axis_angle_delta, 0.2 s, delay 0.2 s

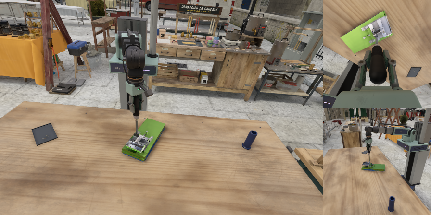R 657 135 244, 2 1 -100, 69 -72 1, 32. Base. Camera 1277 225 686, -82 4 -57, -1 100 8

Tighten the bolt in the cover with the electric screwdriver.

position: -0.7 -1.0 -0.5; gripper: 0.0
